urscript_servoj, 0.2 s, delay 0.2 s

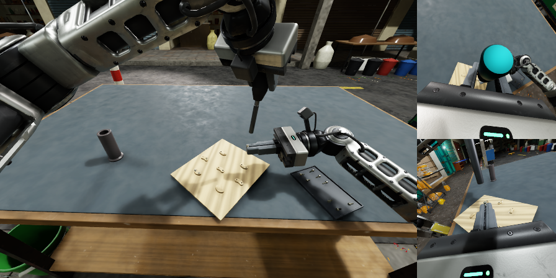R joints 40 45 -39 93 -49 64 -73, 458 -96 95, 0 99 -17, 100 0 0, 2. L joints 102 11 -69 98 -110 84 -128, 466 -92 274, 58 -40 -71, -57 -82 0, 35. Torso joints 252. Base. Camera 127 4 379, 79 4 -61, 5 -100 0
servoj([0.6994, 0.7909, -0.6787, 1.6257, -0.8588, 1.1162, -1.2708]) # right
rq_move(251) # right
servoj([1.7825, 0.1921, -1.2042, 1.7104, -1.9278, 1.4653, -2.2302]) # left
rq_move(175) # left
set_torso([0.252])
set_base([0.000, 0.000, 0.0000])

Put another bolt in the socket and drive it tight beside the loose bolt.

servoj([0.6617, 0.7745, -0.6193, 1.5928, -0.7705, 1.1421, -1.3270]) # right
rq_move(248) # right
servoj([1.7766, 0.1673, -1.2207, 1.7109, -1.9512, 1.4547, -2.2035]) # left
rq_move(255) # left
